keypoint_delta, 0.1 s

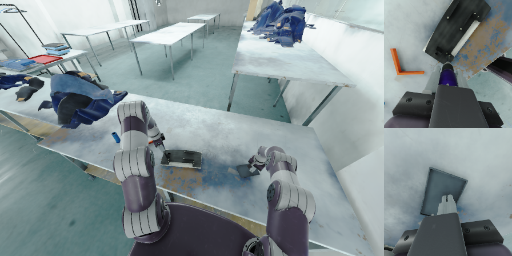R 435 870 433, 0 100 0, 65 0 -76, 2. L -203 714 516, 15 99 3, 34 -2 -94, 37. Base. Camera 906, 0 71 70, 100 0 0

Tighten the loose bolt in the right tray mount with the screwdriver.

R500500500503500496497500503 L531491511461504529486501460 B500500500
